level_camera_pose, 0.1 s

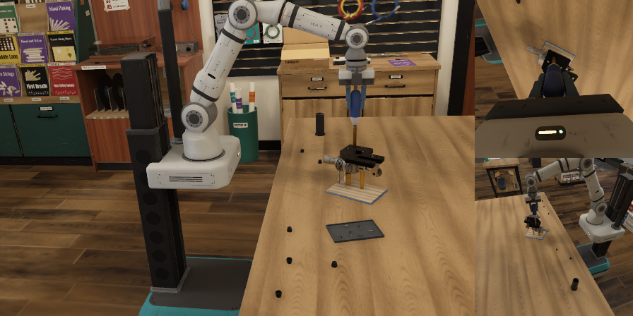R 364 458 1533, 0 100 0, 98 0 -19, 34. Base. Camera 758, -3 38 93, 100 7 0
R591615633500600500598500481034 B500500500

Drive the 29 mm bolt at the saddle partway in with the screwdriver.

R590613633500600500598500481000
